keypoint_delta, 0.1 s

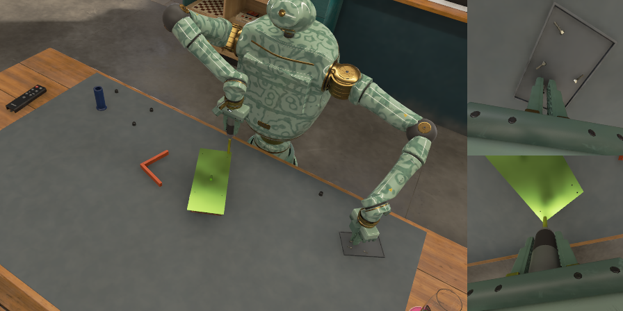R 82 966 1082, 2 100 1, -86 1 52, 33. L 548 1155 741, 0 100 -1, 22 -1 -98, 8. Base. Camera 1930, 7 71 70, 100 -9 0

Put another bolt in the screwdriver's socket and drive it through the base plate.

R500503499492501506508501496 L500501499501499497499499505
